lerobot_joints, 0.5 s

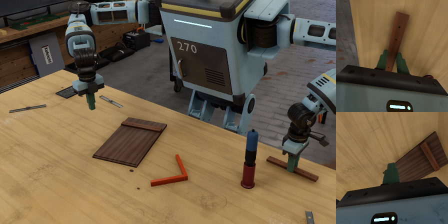R joints 110 53 -107 109 -94 75 158, 452 -270 154, 0 0 -100, -98 20 0, 0. L joints 90 103 -125 129 53 -49 127, 171 462 22, 0 0 -100, 100 -5 0, 25. Torso joints 468. Base. Camera 1218 771 836, -66 -56 -50, -63 78 -3
{"right_j1.pos": 109.9, "right_j2.pos": 53.1, "right_j3.pos": -106.7, "right_j4.pos": 109.1, "right_j5.pos": -94.2, "right_j6.pos": 74.9, "right_j7.pos": 157.6, "right_grip.pos": 0, "left_j1.pos": 90.0, "left_j2.pos": 103.1, "left_j3.pos": -125.0, "left_j4.pos": 129.4, "left_j5.pos": 53.0, "left_j6.pos": -48.5, "left_j7.pos": 126.6, "left_grip.pos": 22, "t1.pos": 467.5, "forward.pos": 0.0, "left.pos": 0.0, "turn_left.pos": 0.0}

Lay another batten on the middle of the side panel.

{"right_j1.pos": 109.9, "right_j2.pos": 53.1, "right_j3.pos": -106.7, "right_j4.pos": 109.1, "right_j5.pos": -94.2, "right_j6.pos": 74.9, "right_j7.pos": 157.6, "right_grip.pos": 1, "left_j1.pos": 89.9, "left_j2.pos": 105.6, "left_j3.pos": -122.1, "left_j4.pos": 131.5, "left_j5.pos": 55.1, "left_j6.pos": -51.0, "left_j7.pos": 124.3, "left_grip.pos": 0, "t1.pos": 467.5, "forward.pos": 0.1, "left.pos": 0.0, "turn_left.pos": 0.0}
